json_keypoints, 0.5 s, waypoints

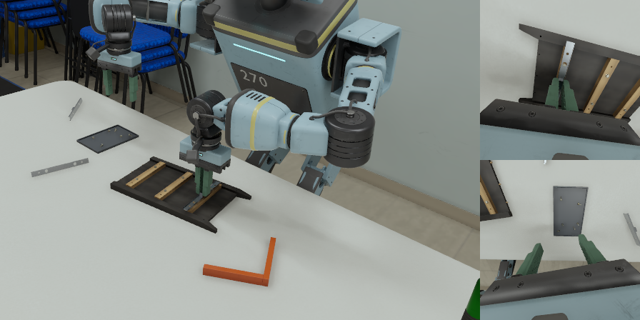R 393 -298 903, -1 0 -100, 26 -97 -1, 70. L 464 86 802, 1 0 -100, 18 -98 0, 7. Base. Camera 1208 744 1461, -69 -52 -50, -63 77 8
{"right": {"points": [394.0, -298.4, 1023.0, 381.5, -254.6, 903.3, 405.0, -341.2, 902.7]}, "left": {"points": [463.4, 85.7, 921.9, 466.5, 72.6, 801.9, 461.7, 99.3, 801.9]}, "base": [0.0, 0.0, 0.000]}

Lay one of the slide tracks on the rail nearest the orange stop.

{"right": {"points": [394.0, -298.4, 1023.0, 381.6, -254.6, 903.3, 405.1, -341.2, 902.8]}, "left": {"points": [460.9, 84.5, 920.5, 463.9, 71.8, 800.5, 459.2, 97.7, 800.6]}, "base": [0.0, 0.2, 0.000]}
